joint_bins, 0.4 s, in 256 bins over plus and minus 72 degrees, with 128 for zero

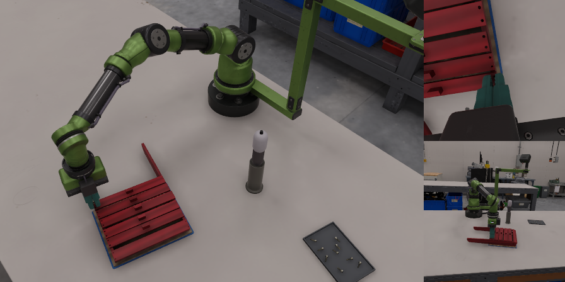R joints 6 61 36 52 -57 88 -79, 570 94 66, 0 2 -100, 97 -25 0, 5. Camera 744 731 910, -45 -51 -73, -75 67 0

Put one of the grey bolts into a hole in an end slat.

128 128 128 129 128 127 129 0
